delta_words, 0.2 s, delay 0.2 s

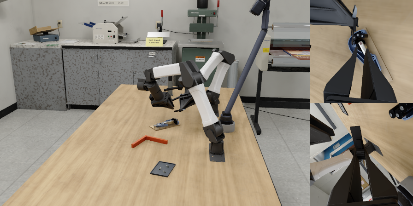R 151 590 1779, -10 38 -92, 34 88 32, 12. L 98 565 1740, 40 83 40, -15 49 -86, 14. Camera 693, 0 30 95, 100 0 0

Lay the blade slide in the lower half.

R right 1 down 8 near 13 ccw 1 close 11 L right 0
